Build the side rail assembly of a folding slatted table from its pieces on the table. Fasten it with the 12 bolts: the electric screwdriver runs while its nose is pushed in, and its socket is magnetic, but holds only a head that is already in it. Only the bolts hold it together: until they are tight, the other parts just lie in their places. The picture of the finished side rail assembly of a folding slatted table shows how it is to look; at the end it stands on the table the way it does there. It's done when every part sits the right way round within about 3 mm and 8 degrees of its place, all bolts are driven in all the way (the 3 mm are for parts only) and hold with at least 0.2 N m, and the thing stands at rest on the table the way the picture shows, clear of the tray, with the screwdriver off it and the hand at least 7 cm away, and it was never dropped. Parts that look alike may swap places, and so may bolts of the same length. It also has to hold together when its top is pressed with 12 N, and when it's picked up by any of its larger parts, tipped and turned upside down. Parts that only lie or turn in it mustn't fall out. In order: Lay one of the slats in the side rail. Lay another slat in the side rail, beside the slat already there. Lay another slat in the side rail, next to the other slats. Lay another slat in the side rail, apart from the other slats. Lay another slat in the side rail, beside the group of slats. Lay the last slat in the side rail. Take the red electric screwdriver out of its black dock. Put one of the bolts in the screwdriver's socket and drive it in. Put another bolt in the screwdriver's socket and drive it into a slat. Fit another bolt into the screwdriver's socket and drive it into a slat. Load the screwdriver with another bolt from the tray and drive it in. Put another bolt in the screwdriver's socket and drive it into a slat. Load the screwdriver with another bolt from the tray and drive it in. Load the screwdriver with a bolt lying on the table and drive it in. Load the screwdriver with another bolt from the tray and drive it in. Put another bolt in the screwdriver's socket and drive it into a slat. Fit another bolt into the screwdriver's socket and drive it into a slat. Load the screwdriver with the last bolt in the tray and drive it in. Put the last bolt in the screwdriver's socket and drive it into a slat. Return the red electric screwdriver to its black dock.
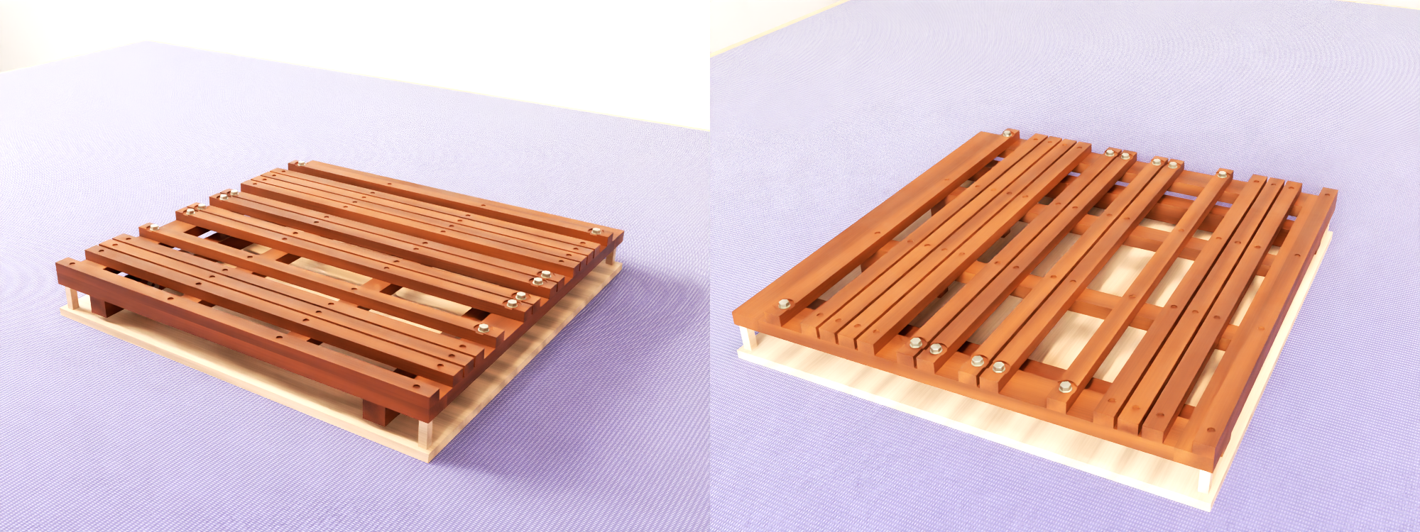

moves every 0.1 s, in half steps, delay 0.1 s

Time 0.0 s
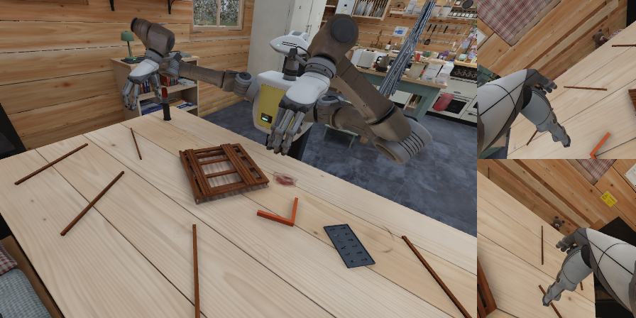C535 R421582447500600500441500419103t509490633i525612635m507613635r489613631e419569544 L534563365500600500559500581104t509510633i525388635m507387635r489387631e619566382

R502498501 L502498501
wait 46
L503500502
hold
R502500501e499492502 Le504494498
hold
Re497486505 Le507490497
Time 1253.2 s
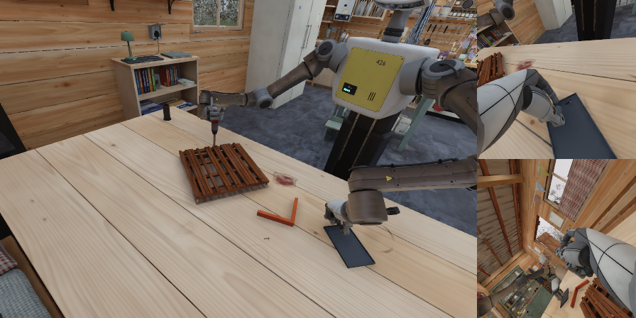C535 R498593469588480457453473416000t525584619i526583597m506538565r488533562e543602551 L599647369524597498517494402000t518460623i519439624m507453581r489457572e664555348

R502506501
L502502501
hold
hold
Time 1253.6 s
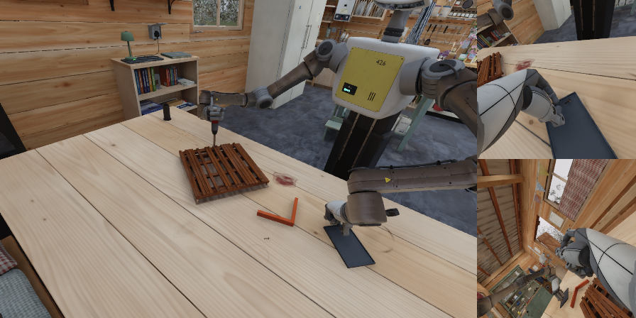C535 R498593469588480457453473416000t525584619i526583597m506538565r488533562e543602550 L599648369524597498517494402000t518460623i519439624m507453581r489457572e664556348

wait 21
L503500502t500501500i500499500
L508500502
L514502504t499502500i499498500
L515504506
L515504506t500502500i500498500
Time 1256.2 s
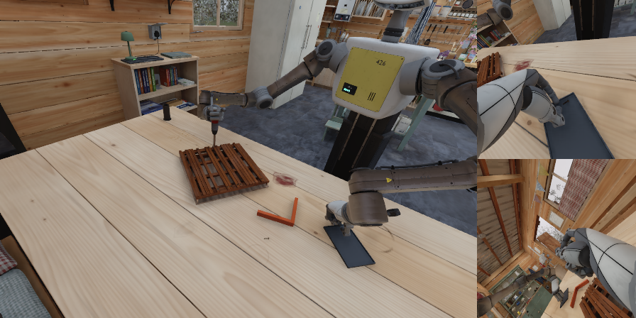C535 R498593469588480457453473416000t525584619i526583597m506538565r488533562e543602550 L601648369524597498517494402000t518461623i519437624m507453581r489457572e666556348

L514504504498498499500t500502500i500498500
L515502502t500502500i500498500
L514502504t499503500i499497500
L512504503
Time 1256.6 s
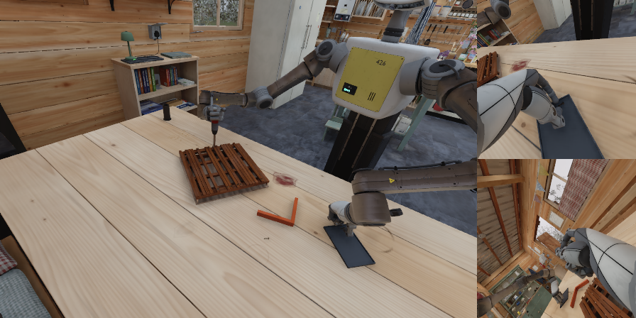C535 R498593469588480457453473416000t525584619i526583597m506538565r488533562e543602550 L604649370524597497518493402004t517464623i519435624m507452581r489457572e668555348

R501506503 L508508502
L503508502
L501506503
L500504500
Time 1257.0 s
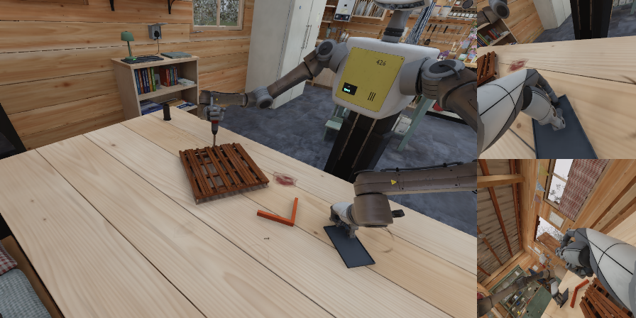C535 R498593469588480457453473416000t525584619i526583597m506538565r488533562e543602550 L605651370524597497518493402007t517466623i518433624m507452581r489457572e669556348

L502502497
R502508501 L501502494
L502502492
L501500494
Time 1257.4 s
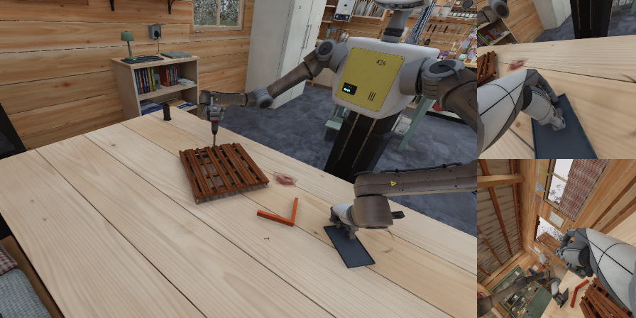C535 R499593469588480457453473416000t525584619i526583597m506538565r488533562e543602550 L605651369524597497518493402006t517466623i518433624m507452581r489457572e669557348

L502500497
L498496496t500499500i500501500
L489490498t500497499i500503499m500501498r500500498
L484488500t500497499m500500496r500500497
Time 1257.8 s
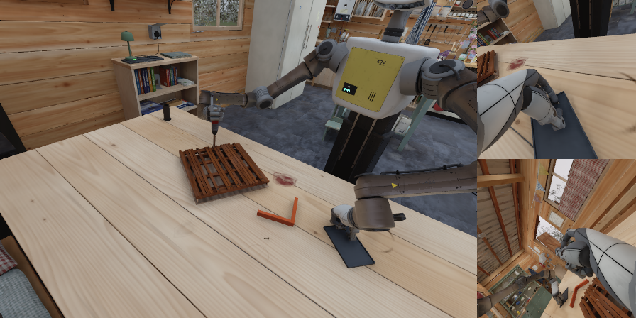C535 R499593469588480457453473416000t525584619i526583597m506538565r488533562e543602550 L605651368524597497518493402006t517465623i518434624m507453580r489457571e668557348

L481486500t500497499i500502499m500500496r500500497
L481486500i500501500m500500497r500499497
L481486500
L486488501t500499500m500500499
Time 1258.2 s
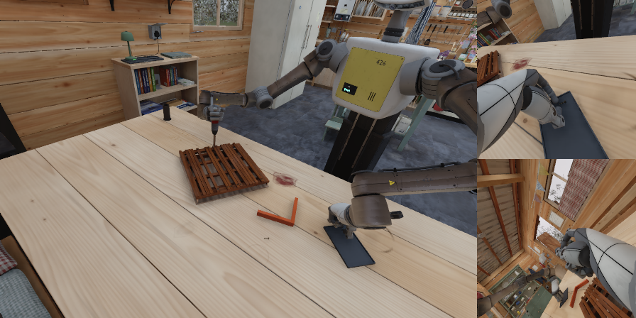C535 R499593469588480457453473416000t525584619i526583597m506538565r488533562e543602550 L602649368524597497518493402002t518462622i519436623m507453576r489456568e666556348

Lt500499500i500501500
Lt500499500
Lt500499500m500500499
Lt500499500i500501500
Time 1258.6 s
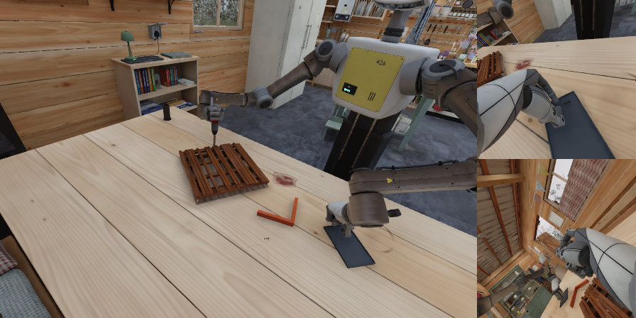C535 R499593469588480457453473416000t525584619i526583597m506538565r488533562e543602550 L600648367524597497518493402000t518461622i519437623m507453575r489456567e665556348

Lt500499500
L499498502t500499500i500501500
Lt500499500
Lt500499500i500501500
Lt500499500
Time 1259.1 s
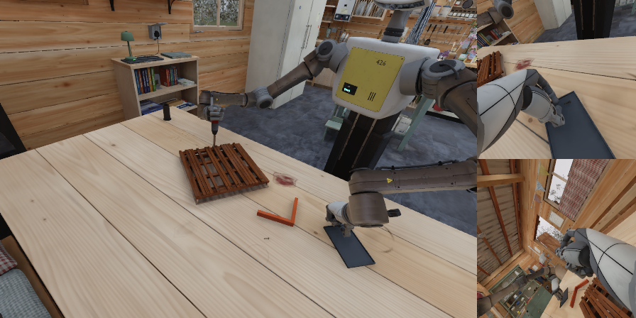C535 R499593469588480457453473416000t525584619i526583597m506538565r488533562e543602550 L600648368524597497518493402000t518459622i519438623m507453574r489456567e665556348

Lt500499500i500501500
Lt500499500
Lt500499500i500501500
Li500501500
Lt500499500
Lt500501501i500500501m500501504r500501505
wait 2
Lt500501500m499500502
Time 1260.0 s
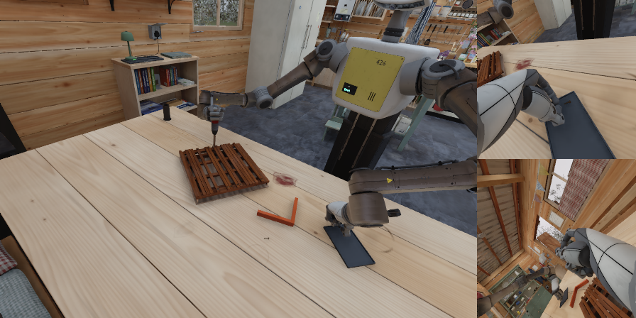C535 R499593469588480457453473416000t525584619i526583597m506538565r488533562e543602550 L600648368524597497518493402000t518459622i519439624m507454578r489457572e665556348

Lm499499502
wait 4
L501502505495510497500
L502504508491520492500e465498505
L502504513491524488500
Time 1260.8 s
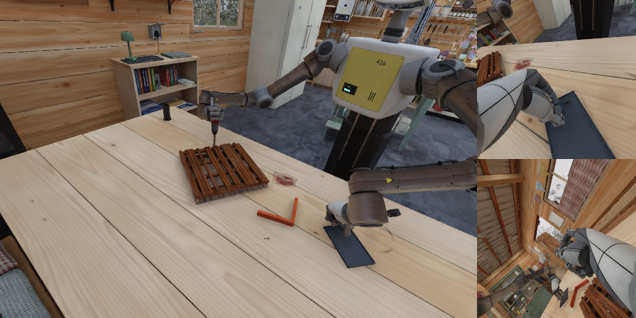C535 R499593469588480457453473416000t525584619i526583597m506538565r488533562e543602550 L600648368525597495515492402000t518460622i519439624m506453580r489457572e664556349

L502502513491524488500
L501500510493518491500
hold
L501498503498502499500
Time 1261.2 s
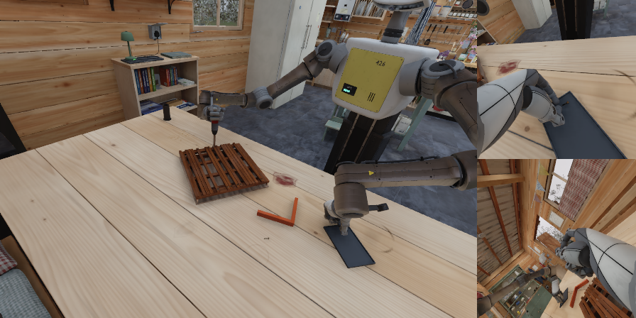C535 R498593469588480457453473416000t525584619i526583597m506538565r488533562e543603551 L600649369531594485498485401000t518460622i519439624m506453580r489457572e657556350

hold
hold
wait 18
L502500501
L507502500503496499500
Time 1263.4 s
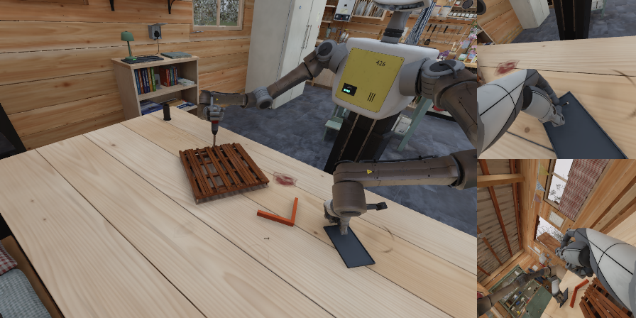C535 R499593469588480457453473416000t525584619i526583597m506538565r488533562e543603551 L600649369531594485497485401000t518460622i519439624m506453580r489457572e656556350

L513506498507492500500
L515508498509492501500
L515508498509492501500
L512508500506494501500
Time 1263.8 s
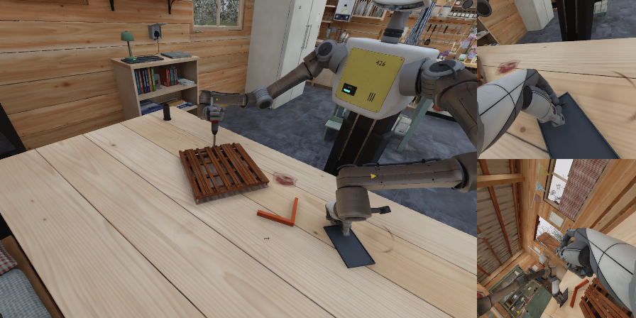C535 R499593469588480457453473416000t525584619i526583597m506538565r488533562e543603551 L603650369532594490501489401000t518460622i519439624m506453580r489457572e659557350

L506510501
L501508503
L499506502
hold
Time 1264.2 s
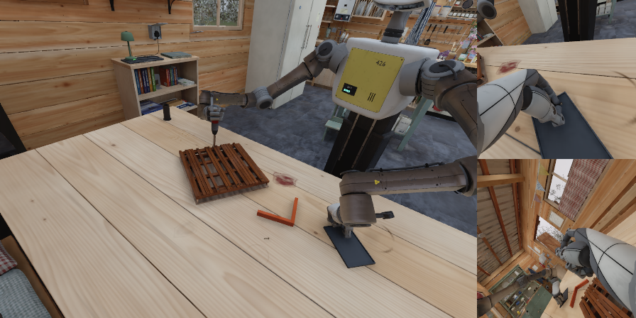C535 R499593469588480457453473416000t525584619i526583597m506538565r488533562e543603551 L604652369531595493504492400000t518460622i519439624m506453580r489457572e660558350

L502504501
L501506498
L500504496
L501504494i499498501
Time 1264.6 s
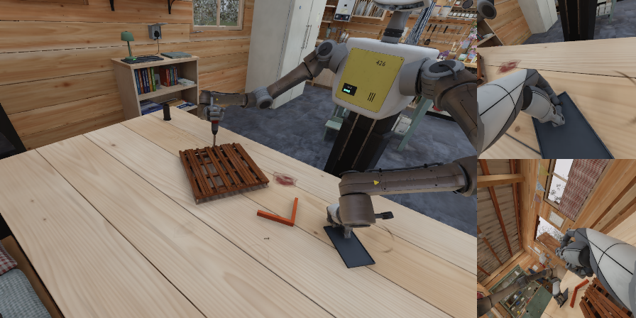C535 R499593470588480457453473416000t525584619i526583597m506538565r488533562e543603551 L604652369531595493504492400000t518459622i520440623m506453580r489457572e660559350

L501504491
hold
L502504497i499498502
hold
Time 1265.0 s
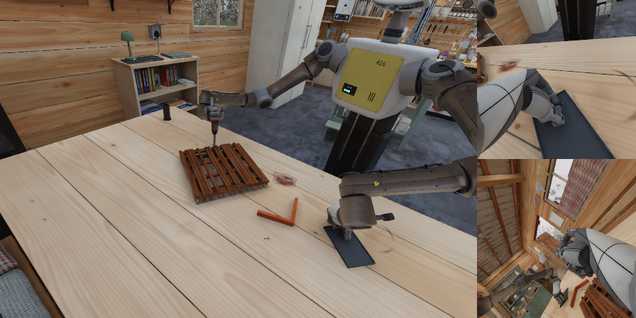C535 R499593470588480457453473416000t525584619i526583597m506538565r488533562e543603551 L604652368531595493504492400000t518459622i519440623m506453580r489457572e660559350

Lt501496500i500502501
Li500503501
Lt500496500i500503501
Lt500497501i500503501
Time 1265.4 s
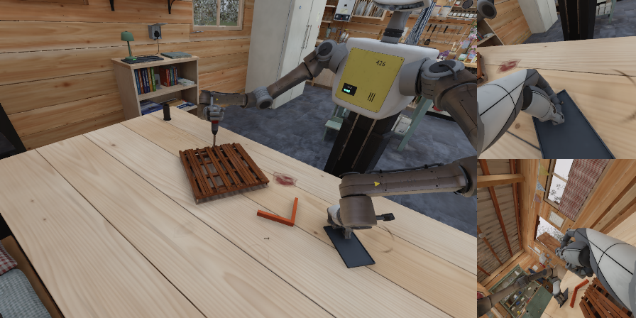C535 R499593469588480457453473416000t525584619i526583597m506538565r488533562e543603551 L604652368531595493504491400000t519456622i519442623m506453580r489457572e660559350

Lt500498499i500501499r500500499
Lt501494498i501504498m500500497r500500497
L502502501i501505498
L502498501m500500496r500500497
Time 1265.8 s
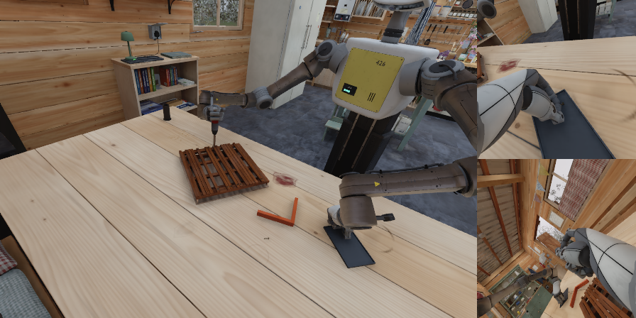C535 R499593469588480457453473416000t525584619i526583597m506538565r488533562e543603551 L604652368531595493504491400000t519455622i520443623m507453578r489457570e660559350

L502494501m500500497r500500497
L502490501m500500497r500500497
L499484502m500500497r500500497
L499480502m500500497r500499497
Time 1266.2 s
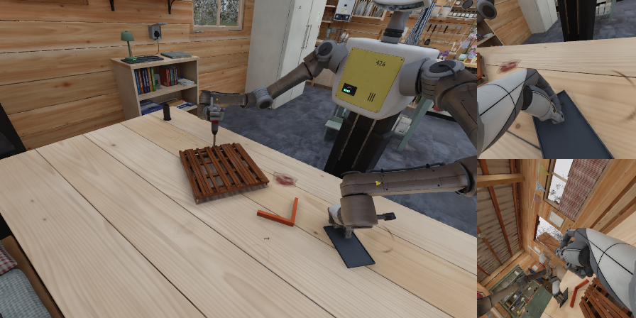C535 R499593469588480457453473416000t525584619i526583597m506538565r488533562e543603551 L604651368531595493504491400000t519455622i520444623m507453574r489456566e661558349

L499480502m500500497r500499497
L502482501m500500497r500499497
Lm500499497r500499498
hold
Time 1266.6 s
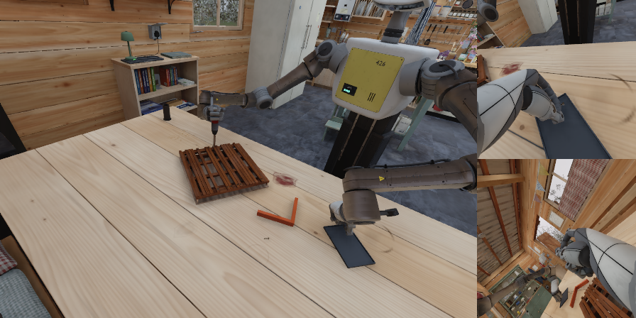C535 R499593469588480457453473416000t525584619i526583597m506538565r488533562e543603551 L604647368531595493504491400000t519455622i520444623m507453570r489455562e662556349

L499498502r500499499
hold
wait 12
L502500501
L502512501
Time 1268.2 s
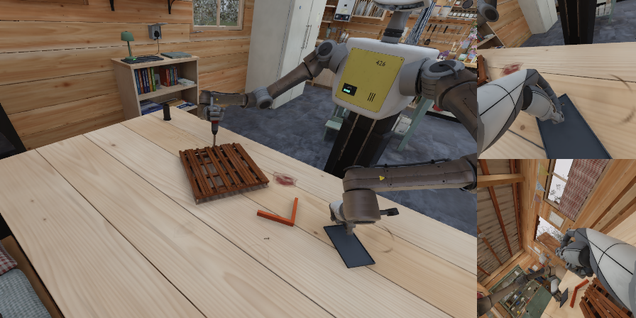C535 R499593469588480457453473416000t525584619i526583597m506538565r488533562e543603551 L604647368531595493504491400000t519455622i520444623m507452569r489454561e661556349

L502524501e486512508
L501524503
L499514502
L501506503
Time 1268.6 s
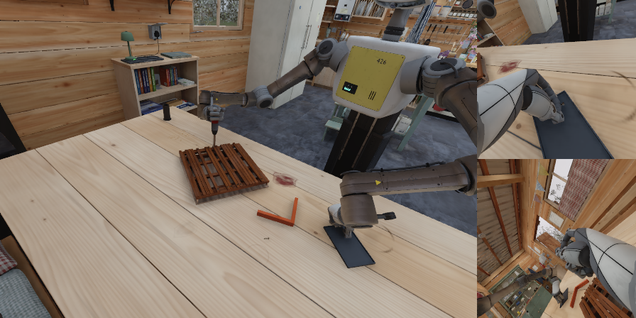C535 R498593469588480457453473416000t525584619i526583597m506538565r488533562e543601550 L604652368531595493504492400000t519455622i520444623m507452569r489454561e660558350

L499502502500500500500t500496498i500503498
Lt500498499i500501499
Lt500501500i500499500
L502498501
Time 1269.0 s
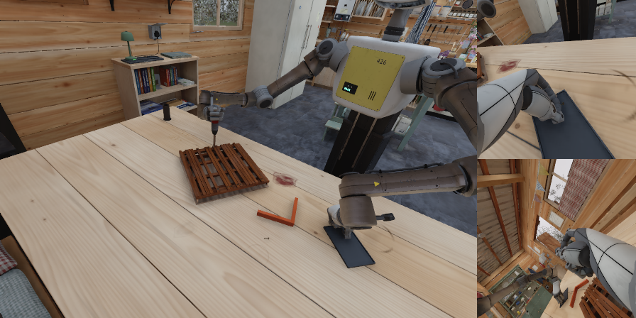C535 R499593469588480457453473416000t525584619i526583597m506538565r488533562e543601550 L604652368532595493504492400000t519455622i520443623m507452569r489454561e660558350

Lt500501500i500499500
Lt500503500i500497500m500500502r500501502
Lt499504500i499496500r500501505
Lm500501508r500502507
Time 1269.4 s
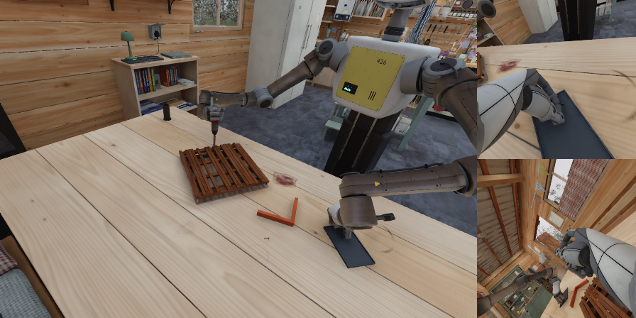C535 R499593469588480457453473416000t525584619i526583597m506538565r488533562e543601550 L604652368531595493504492400000t518458622i519440623m507452570r489455563e660558350

Lm500502505r500501506
Lm500502505r500501504
Li500500501m500500502
L502500501m500500502
L503500502m500499502
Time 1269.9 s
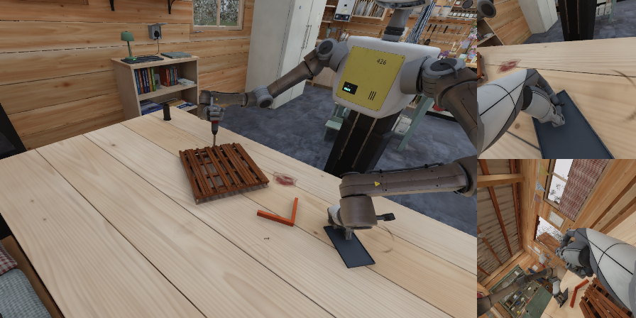C535 R499593469588480457453473416000t525584619i526583597m506538565r488533562e543601550 L604652368531595493504492400000t518460622i519439623m507454577r489457570e660558350

L506502501
L504504500
L502506501
Li499498501
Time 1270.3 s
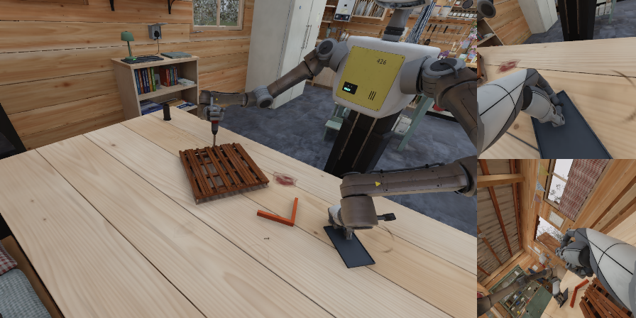C535 R499593470588480457453473416000t525584619i526583597m506538565r488533562e543601550 L604652368531595493504492400000t518460622i519440623m507454578r489457570e660558350

hold
Lt501497500i500501501m500499502r500500502
Lt501496500i500503501
Lt501496500
Lt500496500i500503501
Lt500498500i500501500r500500499
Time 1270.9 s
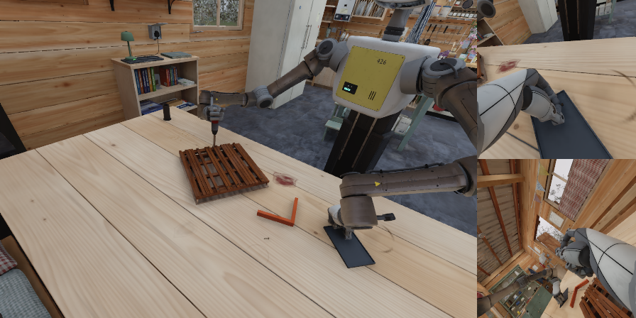C535 R499593469588480457453473416000t525584619i526583597m506538565r488533562e543601550 L604652368531595493504492400000t518457622i520443623m507453580r489457572e660558350

Lt501495498i501504498m500500497r500500497
hold
L502500501m500500496r500500497
L502496501m500500497r500500497
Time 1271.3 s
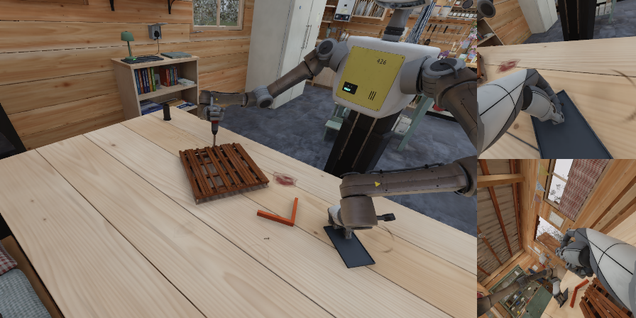C535 R498593469588480457453473416000t525584619i526583597m506538565r488533562e543601550 L604652368531595493504492400000t519456622i520444623m507453577r489457569e660558350

L502492501m500500497r500500497
L502486501m500500497r500500497
L502482501m500500497r500499497
L500480500m500500497r500499497
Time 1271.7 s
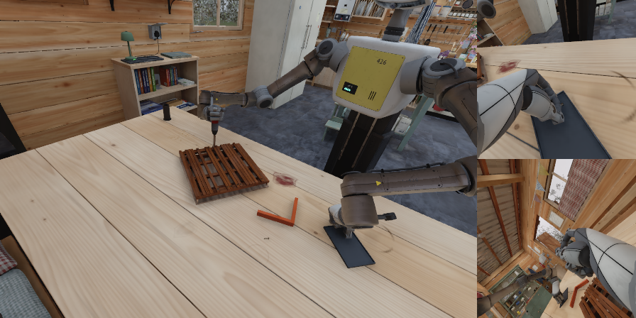C535 R499593469588480457453473416000t525584619i526583597m506538565r488533562e543602550 L605651368531595493504492400000t519456622i520444623m507452573r489456565e661557349

L499480502m500500497
L499484502m500499497r500499498
hold
Lr500498499
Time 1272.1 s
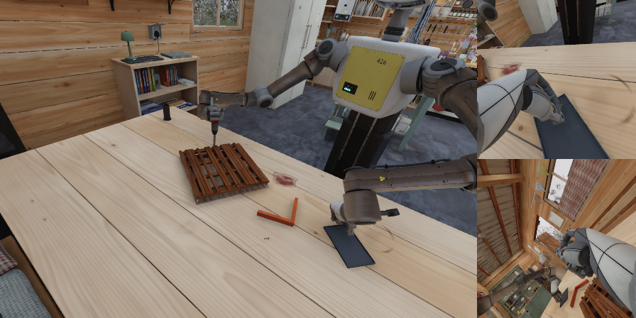C535 R499593469588480457453473416000t525584619i526583597m506538565r488533562e543601550 L604647368531595493504492400000t519456622i520444623m507452569r489455562e662555349

hold
hold
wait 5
Li500503499
hold
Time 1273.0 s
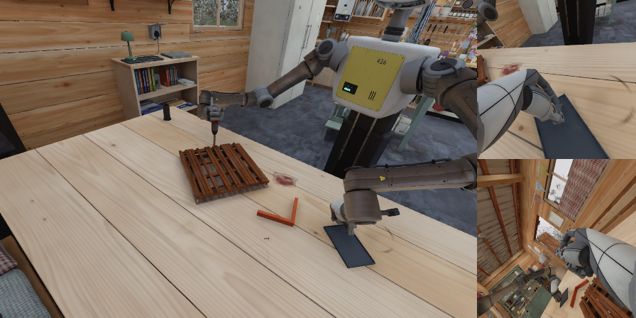C535 R499593469588480457453473416000t525584619i526583597m506538565r488533562e543601550 L604647368531595493504492400000t519456622i520444623m507451569r489453561e662555349

hold
hold
Lt501495498
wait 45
R501506503 L497494505498498499500
R501500503 L487486518498496499500
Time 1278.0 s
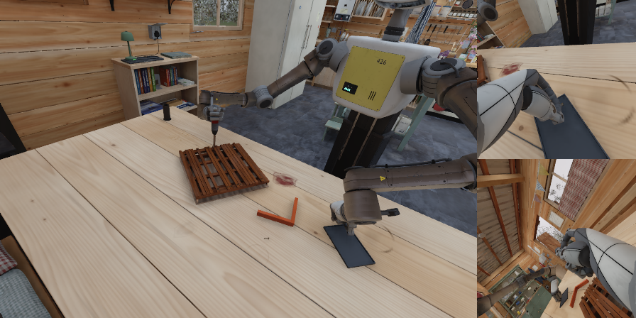C535 R499593469588480457453473416000t525584619i526583597m506538565r488533562e543601550 L604647368532595493505491400000t519456622i520444623m507452569r489453561e662555349

R501494503 L478476529497492498500
R501492503 L476468532494484499500
R501490503 L476464532490478497500
R503490502 L478460529489472496500e493472496
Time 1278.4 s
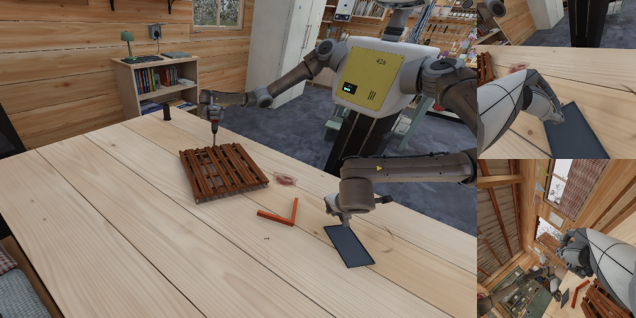C535 R498592469588479457453474416000t525584619i526583597m506538565r488533562e543602551 L600642373534594493513488402000t519456622i520444623m507452569r489453561e660553349

R503488502 L479460527489466498500
R503490502499496502500 L478460524491462499500
R505490503499494502500 L481462524493460500500
R505494503500492500500 L479464523494460499500
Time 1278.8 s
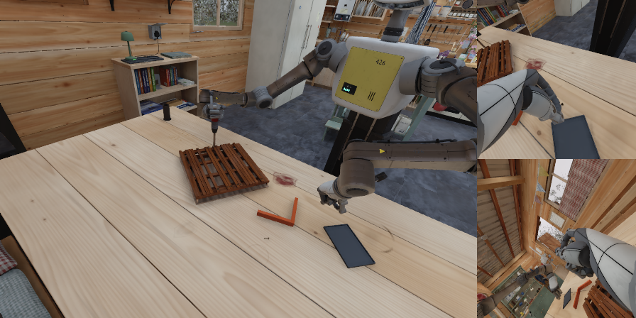C535 R498590470588478459454473415000t525584619i526583597m506537565r488533561e543602550 L594633379538592495540479411000t519456622i520444623m507452569r489453561e662546347

L480466521496462500500
R502496501501500503500 L480466521497462501500e509476496
R503494499501506503500 L482466519499460502500
R503490499499508502500 L484466519501460503500
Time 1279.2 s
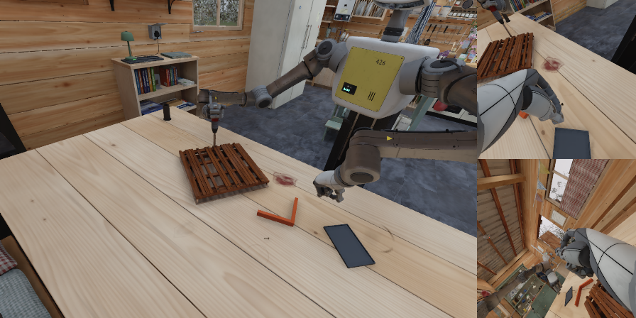C535 R498590470589478460455473415000t525584619i526583597m506537565r488533561e542601550 L590627383539592502561476424000t519456622i520444623m507452569r489453561e664542347

R503486499499506502500 L484468519501460503500
R502476497500504500500 L483468518501460503500
R504464493 L481470516502462504500
R508454484501502498500 L482472515505462503500
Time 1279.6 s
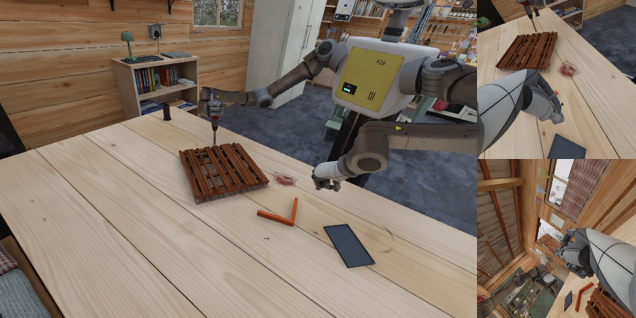C535 R498586469587477457452473417000t525584619i526583597m506537565r488533561e544602552 L585619388534593515582478448000t519456622i520444623m507452569r489453561e668537346

R512450468502500497500 L482474515507460504500
R521456445502500492500 L480476514507460504500e510488499
R526464429503500488500e499506478 L478478513507462504500
R527474420505502484500 L476480509509462505500e507498500
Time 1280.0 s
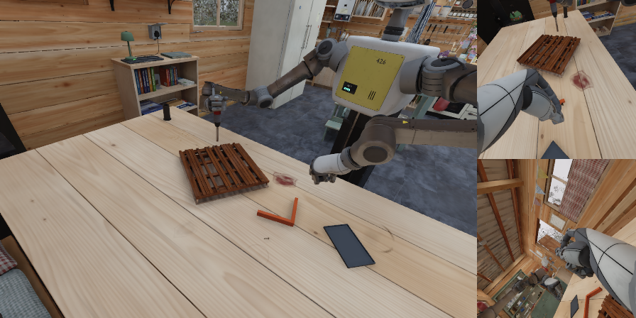C535 R502576458586473457451477416000t525584619i526583597m506537565r488533561e544602550 L580614391526592528594482473000t519456622i520444623m507452569r489453561e671535346

R526484418507502481500e502516469 L475482506509462505500
R528484419506502482500 L474482496509462505500
R530494418507502481500 L479494492511462504500
R530490415506502482500 L482500480511462504500
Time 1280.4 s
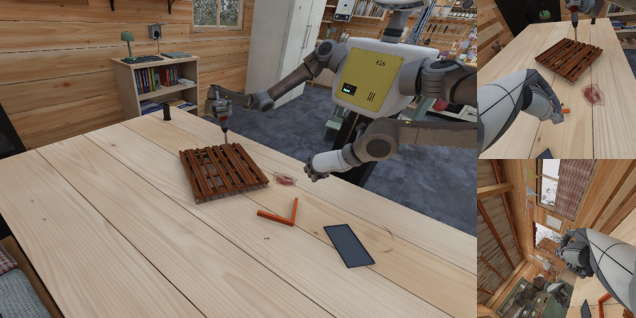C535 R507573441581463455448488416000t525584619i526583597m506537565r488533561e545605543 L574611391514591540599486499000t519456622i520444623m507452569r489453561e674537345

R531492416506502482500 L491510472510462506500
R530492418507502481500e502500457 L499510467512462507500e532520501
R530492418507502481500m500502496 L505510468512462507500
R530490418507500481500 L510512468512462507500
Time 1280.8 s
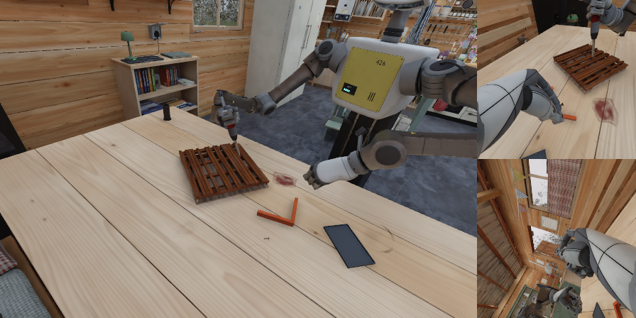C535 R512572423575454453447498415000t525584619i526583597m506537565r488533561e546606534 L572613384498587549596488525000t519456622i520444623m507452569r489453561e681541346

R528490419507500481500 L511514469514462508500
R528492419506502482500e501494452 L511514469514464508500
R530492418506502482500 L513514470514464508500
R529492417507502481500 L515512472514464508500
